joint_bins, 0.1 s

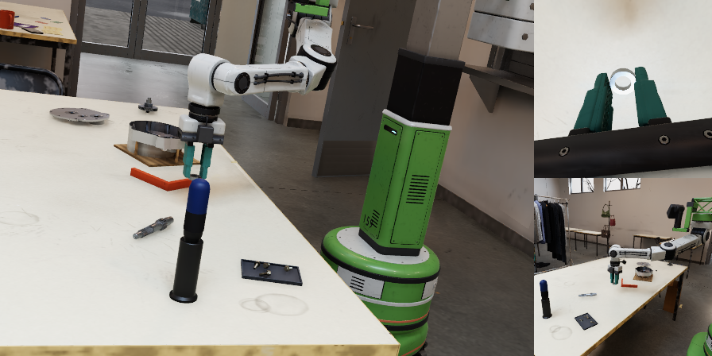R joints -79 75 78 49 -71 -88 -59, 730 494 91, 0 1 -100, -100 -1 0, 27. Torso joints 388. Base. Camera 1135 2045 553, -34 -90 -27, -94 30 17

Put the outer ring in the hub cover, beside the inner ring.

128 128 128 128 128 128 128 60 128 130 104 128
